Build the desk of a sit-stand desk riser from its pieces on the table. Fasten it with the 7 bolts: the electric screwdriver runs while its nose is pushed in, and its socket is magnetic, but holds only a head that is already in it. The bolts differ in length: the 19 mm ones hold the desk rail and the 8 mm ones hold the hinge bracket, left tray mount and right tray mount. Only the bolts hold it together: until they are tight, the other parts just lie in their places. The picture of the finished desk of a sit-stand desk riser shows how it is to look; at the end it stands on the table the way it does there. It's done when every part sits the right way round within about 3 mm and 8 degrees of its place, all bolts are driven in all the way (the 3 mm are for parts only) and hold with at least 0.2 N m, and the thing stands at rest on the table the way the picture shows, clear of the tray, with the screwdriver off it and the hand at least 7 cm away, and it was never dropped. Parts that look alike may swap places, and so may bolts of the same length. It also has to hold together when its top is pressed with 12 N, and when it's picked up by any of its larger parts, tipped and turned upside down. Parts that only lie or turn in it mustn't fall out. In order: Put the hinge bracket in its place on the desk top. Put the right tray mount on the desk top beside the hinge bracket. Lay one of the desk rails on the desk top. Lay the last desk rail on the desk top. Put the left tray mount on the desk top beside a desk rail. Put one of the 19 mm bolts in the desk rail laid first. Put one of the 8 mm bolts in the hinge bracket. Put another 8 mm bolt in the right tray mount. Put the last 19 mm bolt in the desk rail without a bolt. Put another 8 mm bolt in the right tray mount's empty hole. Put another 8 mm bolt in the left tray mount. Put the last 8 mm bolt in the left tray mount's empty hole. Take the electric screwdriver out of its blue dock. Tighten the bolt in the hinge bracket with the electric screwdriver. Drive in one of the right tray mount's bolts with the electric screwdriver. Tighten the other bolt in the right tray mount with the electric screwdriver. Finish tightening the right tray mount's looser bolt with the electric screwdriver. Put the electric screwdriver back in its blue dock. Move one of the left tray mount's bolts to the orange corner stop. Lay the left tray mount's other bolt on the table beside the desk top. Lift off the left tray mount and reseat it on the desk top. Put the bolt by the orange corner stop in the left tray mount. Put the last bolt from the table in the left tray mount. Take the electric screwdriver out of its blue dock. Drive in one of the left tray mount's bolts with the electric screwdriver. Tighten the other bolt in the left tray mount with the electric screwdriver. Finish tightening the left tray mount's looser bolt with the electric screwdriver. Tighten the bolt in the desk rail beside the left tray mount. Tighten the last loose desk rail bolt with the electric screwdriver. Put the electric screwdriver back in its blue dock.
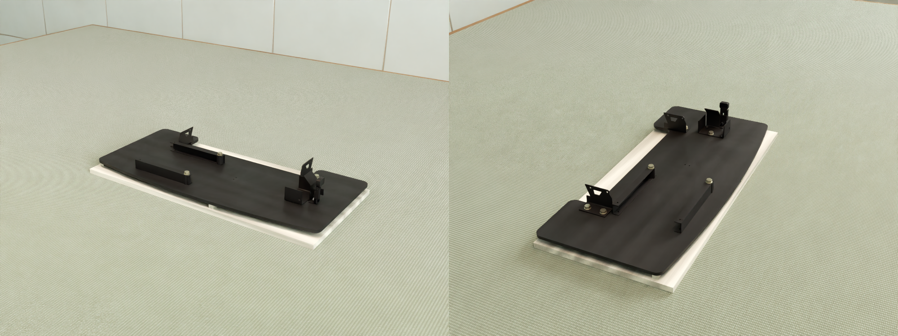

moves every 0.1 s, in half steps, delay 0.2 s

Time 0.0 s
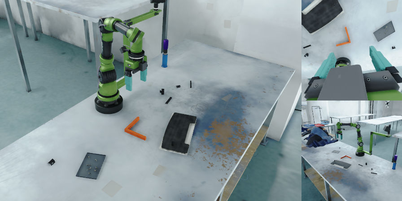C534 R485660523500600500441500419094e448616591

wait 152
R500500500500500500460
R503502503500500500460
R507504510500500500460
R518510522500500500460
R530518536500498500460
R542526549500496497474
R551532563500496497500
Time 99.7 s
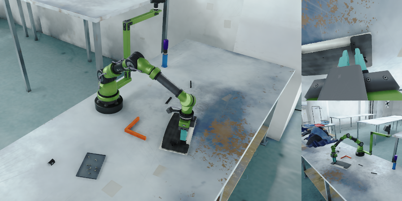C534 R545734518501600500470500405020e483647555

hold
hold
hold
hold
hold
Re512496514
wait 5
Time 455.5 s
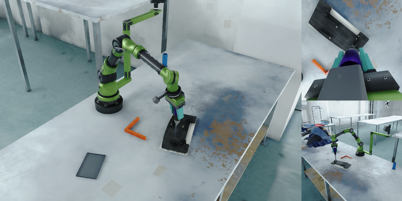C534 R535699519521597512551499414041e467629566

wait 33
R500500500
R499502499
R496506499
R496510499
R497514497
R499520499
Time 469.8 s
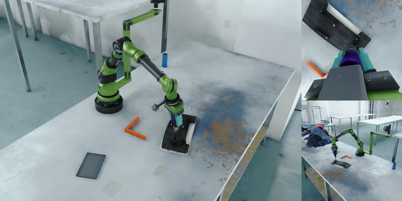C534 R534709519521597512551500414042e468631563

hold
hold
hold
hold
hold
hold
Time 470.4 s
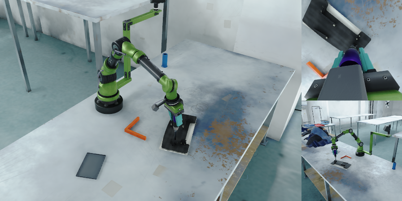C534 R534709519522597512551500414042e467631562

hold
hold
hold
hold
hold
hold
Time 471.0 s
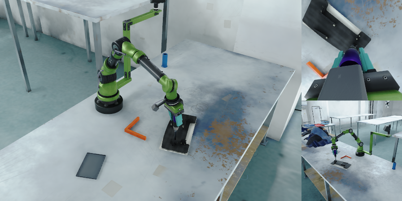C534 R534709519522597512551500414042e467631562

hold
hold
hold
hold
hold
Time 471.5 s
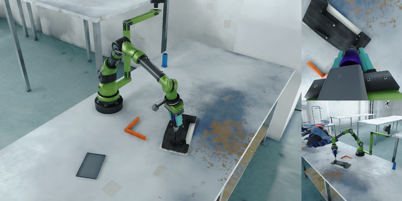C534 R534709519522597512551500414042e467631562

hold
hold
hold
hold
hold
hold
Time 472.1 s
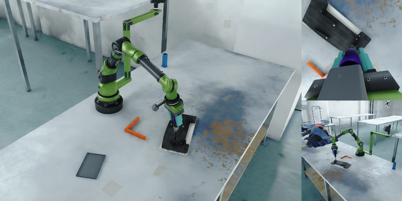C534 R534709519522597512551500414042e467631562

hold
hold
hold
hold
hold
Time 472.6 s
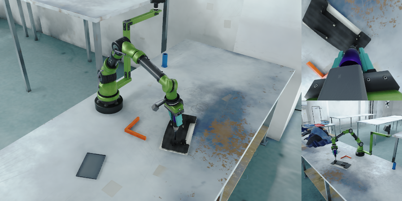C534 R534709519522597512551500414042e467631562

hold
hold
hold
hold
hold
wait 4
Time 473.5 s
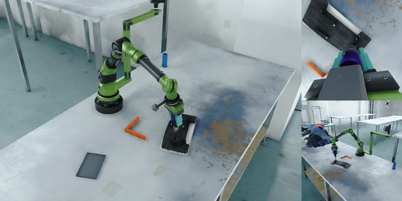C534 R534709519522597512551500414042e467631562

hold
hold
hold
hold
hold
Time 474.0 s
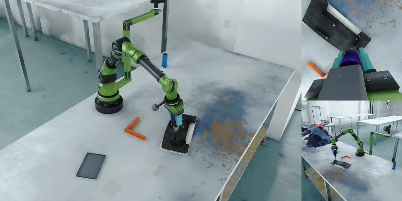C534 R534709519522597512551500414042e467631562

hold
hold
hold
hold
hold
hold
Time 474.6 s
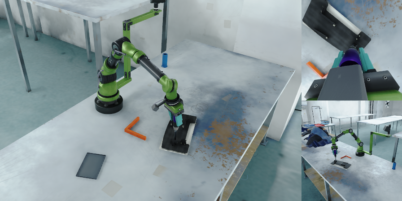C534 R534709519522597512551500414042e467631562

R501504501497500500500
R503506506493500502500
R506506511487500505500
R508504518480500506500
R508506524475500507500
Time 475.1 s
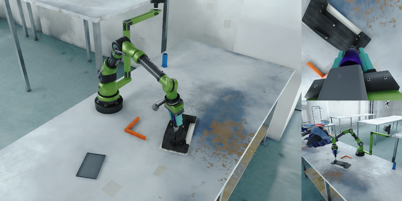C534 R534709519521597511551499414041e467630563

R508506527472500507500
R510508528473500508500
R508510527473500508500
R507510525475498507500
R507510522479498505500
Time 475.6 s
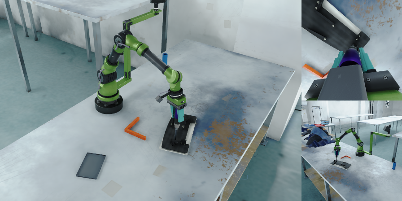C534 R537710526513599490551484416041e469626574

R506510517482500505500
R505506513486500503500
R503500506
R500486500497500500500
R501472499499500499500
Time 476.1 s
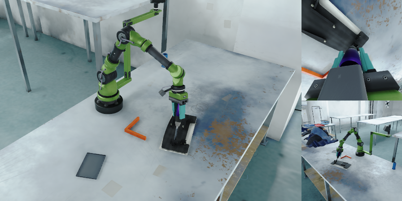C534 R539712532508595471553472420042e472624581

R504468493506500497500
R506472484514500497500
R507474471522500493500
R508474461531500490500
R508476456533500487500
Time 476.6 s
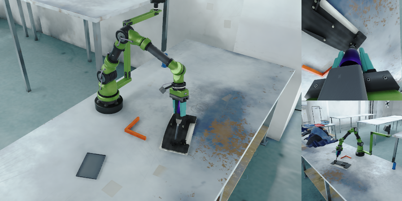C534 R539706530509596475553474419042e470624580

R507480457532500489500
R508484461528500490500
R510486468524500492500
R509490478515500495500
R507494490
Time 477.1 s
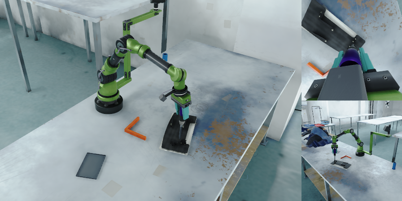C534 R541700519518598505551494414042e472631566

hold
hold
hold
hold
hold
hold
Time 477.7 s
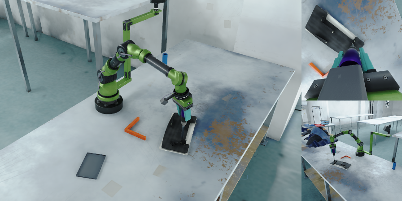C534 R543699517520597511551499414042e473634561

hold
R501498499
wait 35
R499500501
R499502501
R499504501
R500510503
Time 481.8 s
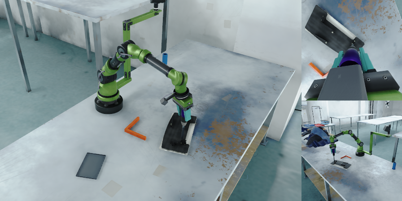C534 R543700517520597511551499414041e473635561

R500516503
R500520503
R500522500
R500522500
R500514500
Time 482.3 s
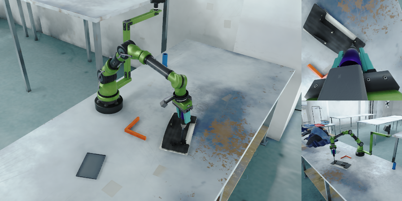C534 R543704517520597511551499414041e473635561

R500506500
hold
R500502500
hold
R500500500
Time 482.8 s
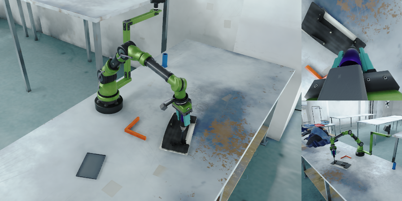C534 R543707517520597511551499414041e474635561

R500500500
hold
hold
R499498499
hold
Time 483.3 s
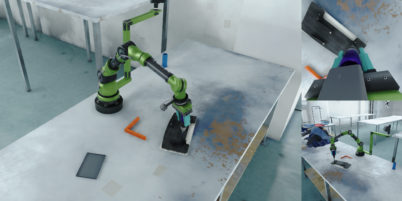C534 R543708517521597511551499414041e474635561

R499498499
hold
hold
hold
hold
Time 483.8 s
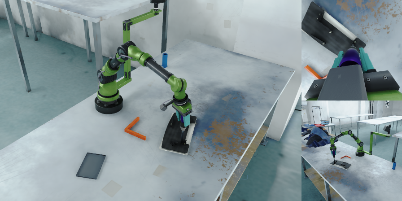C534 R543708517521597511551499414041e474635560

R500500500
hold
R499502499
hold
hold
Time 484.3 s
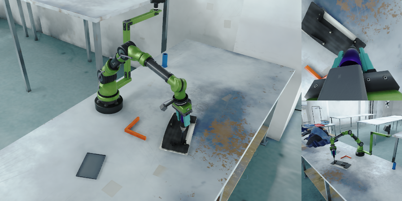C534 R543708517521597511551499414041e474635560

hold
hold
hold
hold
hold
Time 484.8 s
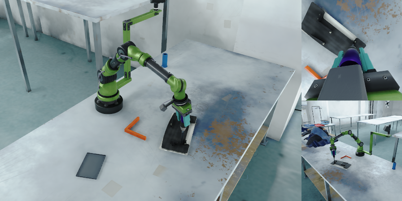C534 R543708517521597512551499414041e473635560

R499500499
R499498499
hold
R500498500
hold
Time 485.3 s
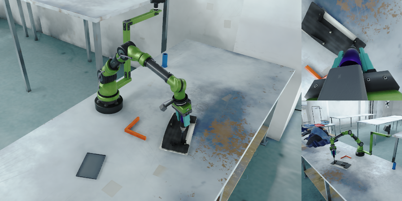C534 R543708517521597512551499414041e473635560

hold
hold
hold
R500500500
R500502500
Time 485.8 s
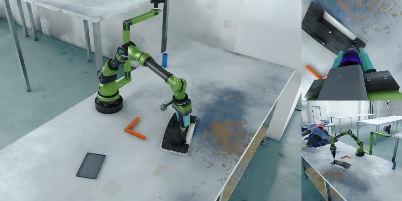C534 R543708517520597511551499414041e474635560

hold
R500502500
hold
hold
hold
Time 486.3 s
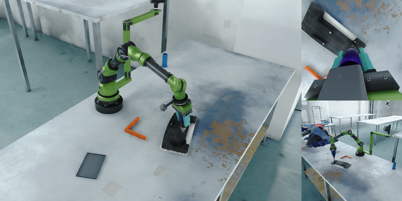C534 R543708517521597511551499414041e474635560

hold
hold
hold
R499500499
R499498499
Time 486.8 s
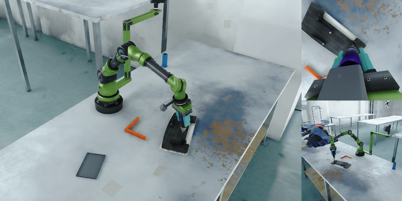C534 R543708517521597511551499414041e474635560

hold
hold
R499498501
hold
R500498500
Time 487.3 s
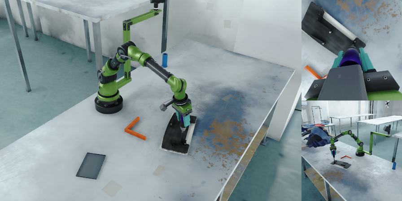C534 R543708517521597511551499414041e474635560

hold
R503500500
hold
hold
R500498500
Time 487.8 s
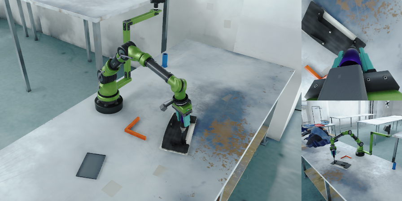C534 R543708517520597511551499414041e474636560

hold
hold
hold
hold
hold
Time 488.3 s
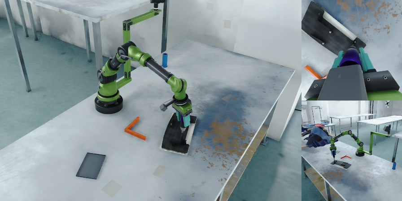C534 R543708517520597511551499414041e474636560

hold
R500502500
R500504500
R500506500
R500510500
